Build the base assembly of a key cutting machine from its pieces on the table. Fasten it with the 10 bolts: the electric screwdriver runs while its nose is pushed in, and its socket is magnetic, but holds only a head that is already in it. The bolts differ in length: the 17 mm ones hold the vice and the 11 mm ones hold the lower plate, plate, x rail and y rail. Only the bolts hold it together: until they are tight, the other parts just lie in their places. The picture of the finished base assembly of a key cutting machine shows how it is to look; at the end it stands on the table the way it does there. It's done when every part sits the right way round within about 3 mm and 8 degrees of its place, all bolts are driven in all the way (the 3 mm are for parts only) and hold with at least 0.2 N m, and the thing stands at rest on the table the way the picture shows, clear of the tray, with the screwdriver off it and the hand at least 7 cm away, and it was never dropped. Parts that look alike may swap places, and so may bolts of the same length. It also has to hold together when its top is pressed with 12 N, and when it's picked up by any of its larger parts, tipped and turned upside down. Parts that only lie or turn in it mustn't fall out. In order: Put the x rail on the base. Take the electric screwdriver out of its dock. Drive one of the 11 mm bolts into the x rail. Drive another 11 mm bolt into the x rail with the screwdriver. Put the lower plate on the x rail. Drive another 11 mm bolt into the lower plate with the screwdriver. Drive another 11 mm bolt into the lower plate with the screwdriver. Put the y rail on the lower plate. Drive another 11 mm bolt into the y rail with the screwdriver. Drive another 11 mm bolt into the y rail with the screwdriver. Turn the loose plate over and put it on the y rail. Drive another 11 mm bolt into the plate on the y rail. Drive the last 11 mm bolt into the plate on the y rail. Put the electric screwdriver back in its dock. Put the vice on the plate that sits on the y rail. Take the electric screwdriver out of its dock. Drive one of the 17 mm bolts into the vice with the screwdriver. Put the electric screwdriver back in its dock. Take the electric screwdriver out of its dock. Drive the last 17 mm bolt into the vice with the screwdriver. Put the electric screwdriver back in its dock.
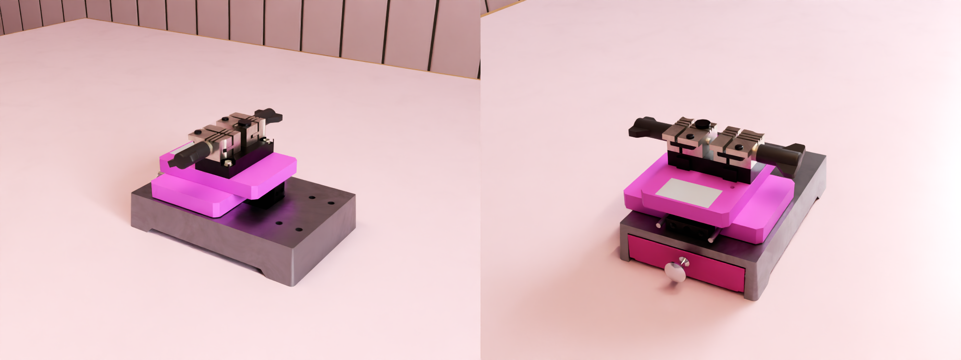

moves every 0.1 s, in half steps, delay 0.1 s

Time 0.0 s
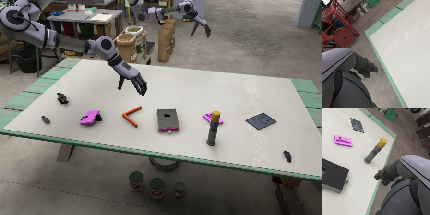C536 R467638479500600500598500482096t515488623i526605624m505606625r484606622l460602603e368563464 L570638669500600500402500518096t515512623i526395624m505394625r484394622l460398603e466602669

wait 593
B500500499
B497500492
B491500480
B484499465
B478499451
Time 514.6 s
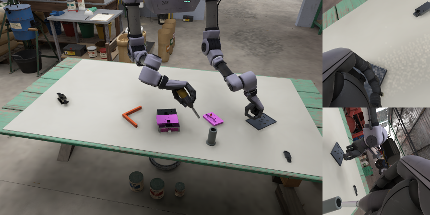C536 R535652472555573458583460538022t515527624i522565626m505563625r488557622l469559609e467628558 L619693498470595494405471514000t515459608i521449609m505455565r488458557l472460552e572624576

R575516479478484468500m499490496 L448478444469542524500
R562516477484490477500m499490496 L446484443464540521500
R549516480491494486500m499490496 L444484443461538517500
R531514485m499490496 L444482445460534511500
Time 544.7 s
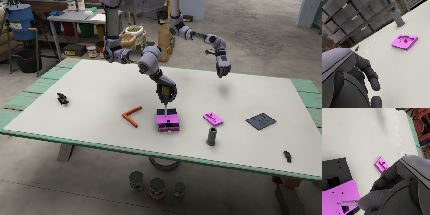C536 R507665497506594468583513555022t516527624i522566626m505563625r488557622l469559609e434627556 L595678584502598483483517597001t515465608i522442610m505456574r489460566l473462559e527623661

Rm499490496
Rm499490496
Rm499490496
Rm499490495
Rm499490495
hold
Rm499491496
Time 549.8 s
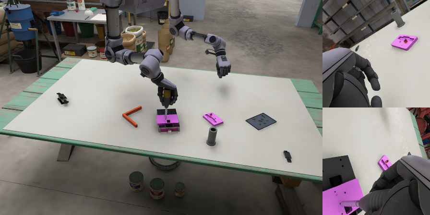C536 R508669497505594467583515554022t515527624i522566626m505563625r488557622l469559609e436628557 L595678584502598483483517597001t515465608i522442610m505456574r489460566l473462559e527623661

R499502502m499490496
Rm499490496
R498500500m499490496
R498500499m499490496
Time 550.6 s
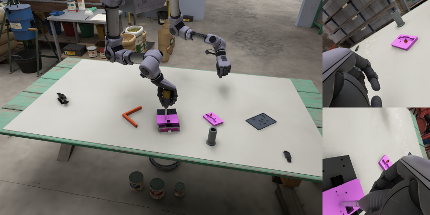C536 R507670497505594467583515554022t515527624i522566626m505563625r488557622l469559609e435628557 L595678584502598483483517597001t515465608i522442610m505456574r489460566l473462559e527623661

R500500500m499490496
Rm499490496
Rm499490496
Rm499490496
Rm499490496
Rm499490496
Rm499490496
Rm499490496
R500504502m499490496
Rm499490496
R500506502500502500500m499490496
Rm499490496
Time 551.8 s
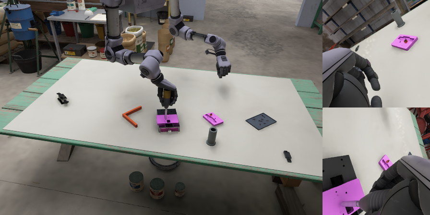C536 R508670497505594467583515554022t515527624i522565626m505563625r488557622l469559609e435628558 L595678584503598483483517597001t515465608i522442610m505456574r489460566l473462559e527623661

Rm499491496
R499506502m499491496
Rm499491496
Rm499491496
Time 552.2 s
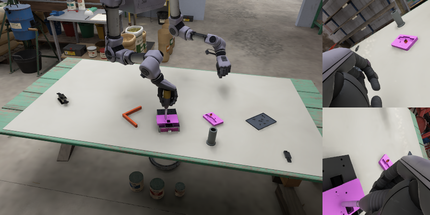C536 R508671498504594467583515554022t514527624i522565626m505563625r488557622l469559609e436627558 L595678584503598483483517597001t515465608i522442610m505456574r489460566l473462559e527623661

R500506500m499491496
R498506500500502500500m499490496
R498506500m499491496
Rm499491496
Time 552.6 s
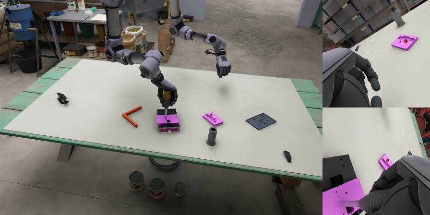C536 R508671498504594467584515553022t514527624i522565626m505563625r488557622l469559609e436627558 L595678584503598483483517597001t515465608i522442610m505456574r489460566l473462559e527623661

Rm499491496
R498506500m499490496
Rm499490496
Rm499491496
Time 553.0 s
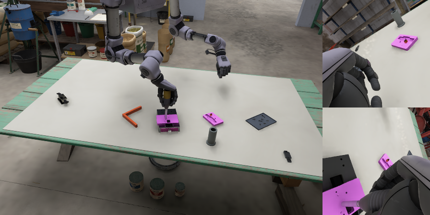C536 R508671498504594467584515553022t514527624i522565626m505563625r488557622l469559609e436627559 L595678584503598483483517597001t515465608i522442610m505456574r489460566l473462559e527623661

R498506500500502500500m499491496
Rt507538484m499491496
Rm499490496
R500506500m499490496
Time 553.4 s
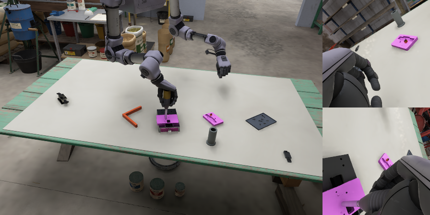C536 R508671498504594467584515552022t515527624i522565626m505563625r488557622l469559609e436627559 L595678584503598483483517597001t515465608i522442610m505456574r489460566l473462559e527623661

Rm499491496
Rm499491496
Rm499491496
Rm499491496
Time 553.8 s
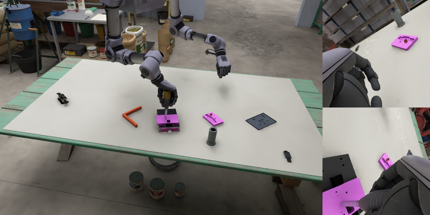C536 R508672497504594467584515552022t515527624i522565626m505563625r488557622l469559609e436627559 L595678584503598483483517597001t515465608i522442610m505456574r489460566l473462559e527623661

R499506502m499491496
Rm499491496
Rm499491496
Rm499491496
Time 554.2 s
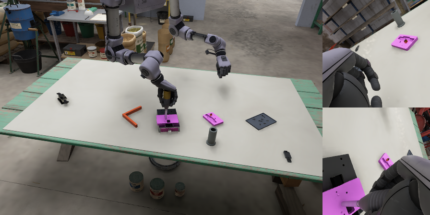C536 R508672498504594467584515552022t515527624i522565626m505563625r488557622l469559609e436627559 L595678584503598483483517597001t515465608i522442610m505456574r489460566l473462559e527623661

R496506501m499491496
Rm499491496
R499506502502502501500m499491496
Rm499491496
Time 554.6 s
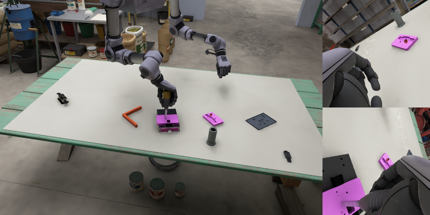C536 R507672498504594467584515552022t515527624i522565626m505563625r488557622l469559609e435627559 L595678584503598483483517597001t515465608i522442610m505456574r489460566l473462559e527623661

R499508502m499491496
Rm499491496
R499506502500502500500m499491496
Rm499491496
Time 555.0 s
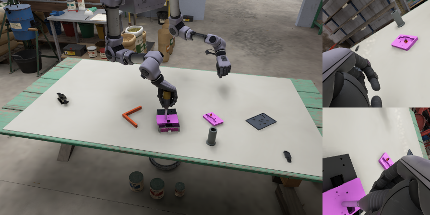C536 R508672498504594467585515551022t515527624i522565626m505563625r488557622l469559609e436627559 L595678584503598483483517597001t515465608i522442610m505456574r489460566l473462559e527623661

R499506502m499491496
Rm499491496
R499508502m499491496
Rm499491496
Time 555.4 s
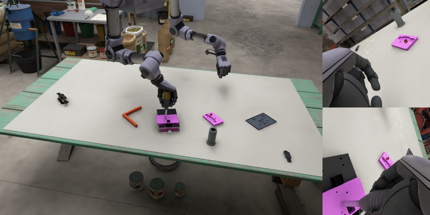C536 R508672498504594467585515551022t515527624i522565626m505563625r488557622l469559609e436627559 L595678584503598483483517597001t515465608i522442610m505456574r489460566l473462559e527623661

Rm499491496
Rm499491496
Rm499491496
Rm499491496
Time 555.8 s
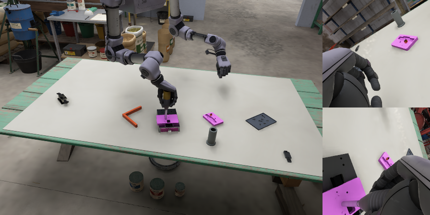C536 R508672498504594467585515551022t515527624i522565626m505563625r488557622l469559609e436627559 L595678584503598483483517597001t515465608i522442610m505456574r489460566l473462559e527623661

R499506502502502501500m499490496
R500498500500500500500t511539483i498476490m499489496
Rm499490496
Rm499491496
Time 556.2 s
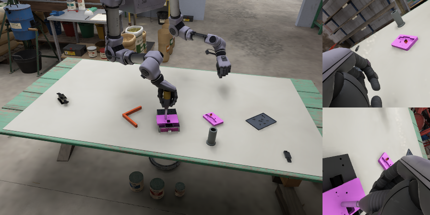C536 R508672498504594467585514551022t514527625i522565625m505563625r488557622l469559609e436627559 L595678584503598483483517597001t515465608i522442610m505456574r489460566l473462559e527623661

Ri498475490m499491496
Rm499491496
Rm499491496
Rm499491496
Rt507535485i498477491m499492496
R500500502t506528491i499481494m499494498
R500498502t505520494i499486496m499497499
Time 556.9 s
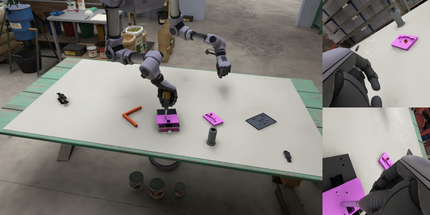C536 R508672498504594467585515551022t514527624i522565625m505563625r488557622l469559609e436627559 L595678584503598483483517597001t515465608i522442610m505456574r489460566l473462559e527623661

Rt503515496i500489497m499498499
Rt502510498i500493498m500499499
Rt500503500i500498500m500499500
Rt500501500i500501500m500499500
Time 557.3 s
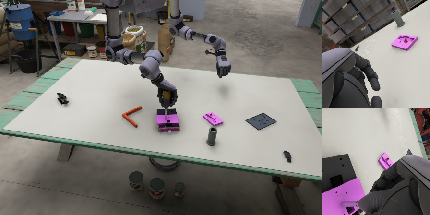C536 R508672498504594467585515551024t515526625i522566626m505563625r488557622l469559609e436627559 L595678584502598483483517597001t515465608i522442610m505456574r489460566l473462559e527623661

Rt500501500m500501500r500501500l500501500
R500502500t500500499r500502500l500502500
Ri500501500m500502500
Rt500498500i500503500m500504500r500504500l499504500
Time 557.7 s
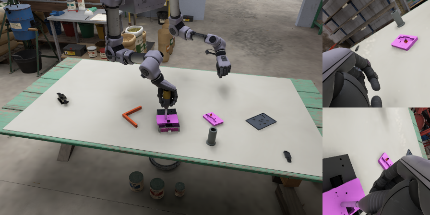C536 R508672498504594467585515551027t515524625i522567626m505565625r488559622l469560609e436627559 L595678584503598483483517597001t515465608i522442610m505456574r489460566l473462559e527623661

Rt501495500i501506500m500507500r499509500l498508500
Rt501493500i501507500m500508500r499509500l498509500
Rt500497500i500504500r499510500l498510500
Rr499508500
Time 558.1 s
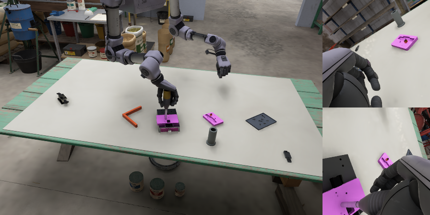C536 R508672498504594467585514551040t515518625i523574626m505572625r487568622l467569609e436627559 L595678584503598483483517597001t515465608i522442610m505456574r489460566l473462559e527623661

Rt500502500l499504500
hold
R498498500
R498496500502500501500
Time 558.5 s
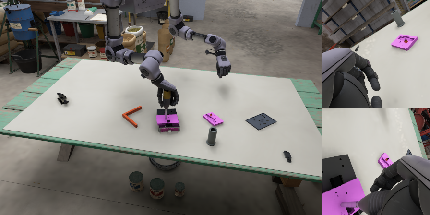C536 R508672498504594467585514551039t515519625i523574626m505574626r487574622l466574609e436627559 L595678584503598483483517597001t515465608i522442610m505456574r489460566l473462559e527623661

R499498502
R500498500504500501500
hold
hold
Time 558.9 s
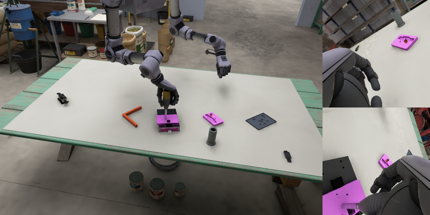C536 R507671498503595469585514552039t515520625i523574626m505574626r487574622l466574609e436627558 L595678584503598483483517597001t515465608i522442610m505456574r489460566l473462559e527623661

Rt500501500i500497500m500499500r500499500
Rt500505500i499494500m500496500r500496500l501496500
Rt500506500i499493500m500494500r500495500l501495500
Ri499493500m500494500r500495500l501495500
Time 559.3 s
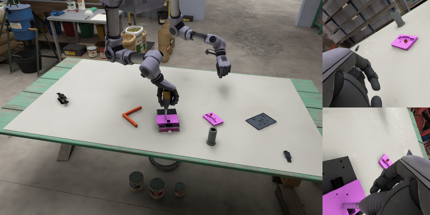C536 R507671498503595470585514552034t515522625i523570626m505572626r487572622l467572609e435628558 L595678584503598483483517597001t515465608i522442610m505456574r489460566l473462559e527623661

Rt500500499i500497500m500494500r500495500l501495500
R500502502t500502500i500496499m500499500r501494500l501495500
R500504502t500505499i500496498m500500499r501493500l501493500
R498506500i500496499
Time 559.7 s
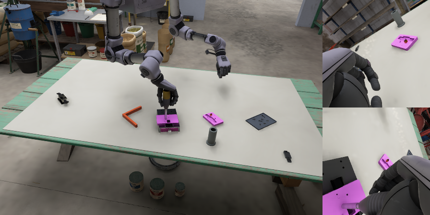C536 R507671498503595469585514552031t515521625i522567626m505567626r488565622l468566609e436628558 L595678584503598483483517597001t515465608i522442610m505456574r489460566l473462559e527623661

R498506500m500500499
Rt501505499i500497500
R500504502m500499500
hold
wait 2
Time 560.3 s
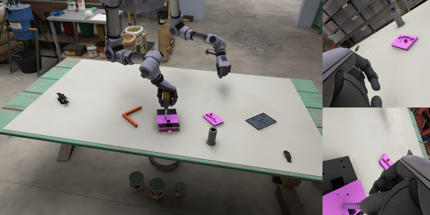C536 R507672498503595469585514551030t514522624i522567626m505568625r488561622l469562609e435627558 L595678584503598483483517597001t515465608i522442610m505456574r489460566l473462559e527623661

Rt502505500
Rt502509499i500496499m500499500
Rt503522495i499489497m500495499
Rt504535488i499482494m500491497
Rt506542482i498477492m500489496
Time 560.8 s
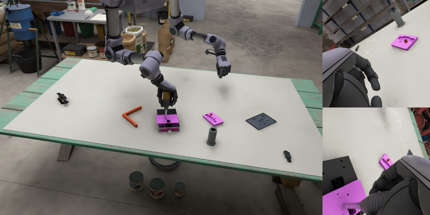C536 R507672498503595469585514551028t515524624i522566626m505567625r488561622l469562609e435627558 L595678584502598483483517597001t515465608i522442610m505456574r489460566l473462559e527623661

Ri498477491
Rt506542482i498476491m500488496r500498500l500499500
hold
hold
Rt507541481
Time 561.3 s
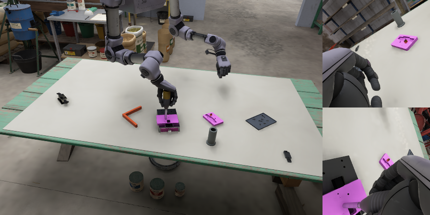C536 R507672498503595469585514551026t514525624i522566626m505566625r488560622l469561609e436627558 L595678584502598483483517597001t515465608i522442610m505456574r489460566l473462559e527623661

hold
Rm500488495
R500500502500498500500t508541482
R500498500500494500500
R500496500502492500500i498475491
R500494500502494500500
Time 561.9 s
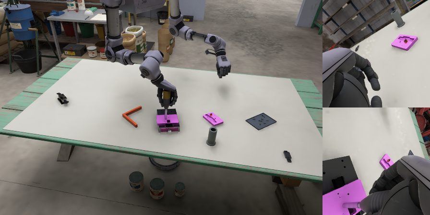C536 R507672498503595469584515553026t515525624i522566626m505566625r488559622l469561609e436628558 L595678584503598483483517597001t515465608i522442610m505456574r489460566l473462559e527623661

R500492500501496498500
R500488500500496498500
R500488500500500500500
R502490501502508500500i498474490
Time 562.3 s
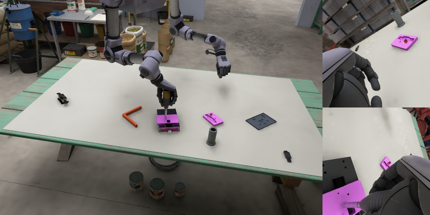C536 R507671498505595469581514556026t515526624i522567626m505567625r488559622l469561609e435628556 L595678584502598483483517597001t515465608i522442610m505456574r489460566l473462559e527623661

R502492500502506500500
R500494498500494500500t505541482
R500494498498494500500
R502492500500504500500
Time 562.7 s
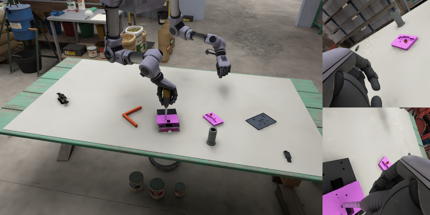C536 R507669498505595470582514556026t515526624i522567626m505567625r488559622l469561609e435628556 L595678584502598483483517597001t515465608i522442610m505456574r489460566l473462559e527623661

hold
R500494500500500500500
R500490498
R500484500
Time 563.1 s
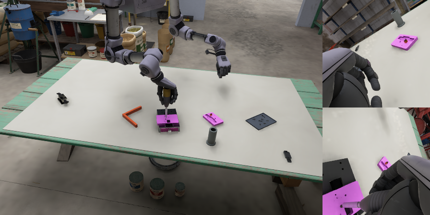C536 R507668498504595470583514554026t515526624i522567626m505567625r488559622l469561609e435628557 L595678584503598483483517597001t515465608i522442610m505456574r489460566l473462559e527623661

R502478501500502500500
R502470501500506500500
R502468500500506500500
R500474500500504500500
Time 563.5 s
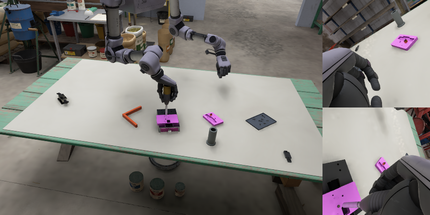C536 R507664498504595470584514553026t515526624i522567626m505567625r488559622l469561609e436628557 L595678584502598483483517597001t515465608i522442610m505456574r489460566l473462559e527623661

R500484500
hold
hold
hold
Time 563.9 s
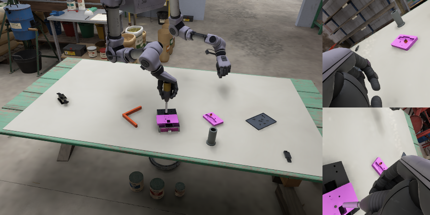C536 R507660498503595470585514552026t515526624i522567626m505567625r488559622l469561609e437628557 L595678584503598483483517597001t515465608i522442610m505456574r489460566l473462559e527623661

hold
Rt506540482m500487495
hold
hold
hold
hold
hold
hold
hold
hold
hold
hold
hold
hold
hold
hold
hold
hold
hold
Rm500487494
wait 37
Rm500486494
hold
hold
hold
hold
hold
hold
hold
hold
hold
hold
hold
Rt506540483
hold
hold
hold
hold
hold
hold
hold
hold
hold
hold
hold
hold
hold
hold
hold
hold
hold
hold
hold
Rt505540483
hold
hold
hold
hold
hold
hold
hold
hold
hold
hold
hold
hold
hold
hold
hold
hold
hold
Rm500486493
hold
hold
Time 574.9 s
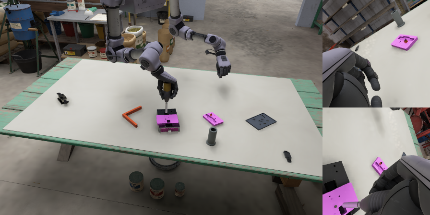C536 R507660498503595470585514552026t515526624i522567626m505567625r488559622l469561609e437628557 L595678584502598483483517597001t515465608i522442610m505456574r489460566l473462559e527623661

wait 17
Rt506539483
hold
hold
hold
hold
hold
hold
hold
hold
hold
hold
hold
hold
hold
hold
B504503492
B513510477
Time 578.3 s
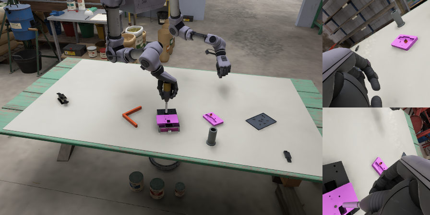C536 R507660498503595470585514552026t515526624i522567626m505567625r488559622l469561609e437628557 L595678584503598483483517597001t515465608i522442610m505456574r489460566l473462559e527623661

B524517460
B533522446
B537524439
B536524440
